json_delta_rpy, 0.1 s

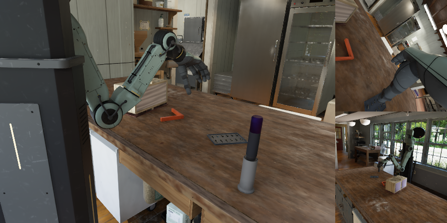R 360 -468 219, 0 -40 -92, 83 -52 23, 115, tips 20 -13 147, 27 125 149, 5 126 150, -16 127 146. Base. Camera -622 -312 425, 95 -3 -32, -3 -100 2

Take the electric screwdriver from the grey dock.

{"arm": {"position": {"x": -6.1, "y": -0.1, "z": -0.9}, "rotation": {"roll": -0.5, "pitch": 0.9, "yaw": -0.5}}}
